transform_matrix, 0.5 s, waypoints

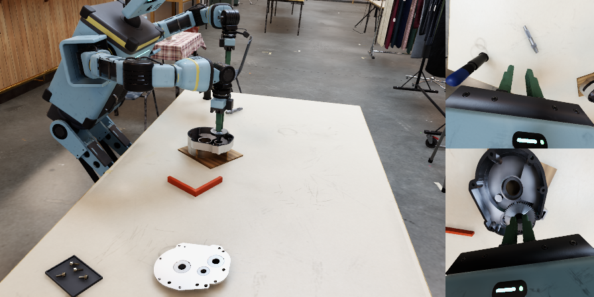R 573 -249 872, 0 0 -100, 8 100 0, 12. L 507 241 997, 0 0 -100, 26 -96 0, 26. Base. Camera 822 -1590 1446, -15 89 -44, 98 19 5
right matrix: -0.997 0.078 -0.004 0.573 0.078 0.997 -0.004 -0.249 0.004 -0.005 -1.000 0.872; gripper: 0.012
left matrix: 0.965 0.264 0.002 0.507 0.264 -0.965 0.003 0.241 0.003 -0.002 -1.000 0.997; gripper: 0.026
base: 0.000 0.000 0.000

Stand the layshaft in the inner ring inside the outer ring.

right matrix: -0.997 0.079 0.003 0.573 0.078 0.997 -0.020 -0.250 -0.005 -0.020 -1.000 0.861; gripper: 0.000
left matrix: 0.965 0.264 0.002 0.507 0.264 -0.965 0.002 0.241 0.003 -0.002 -1.000 0.997
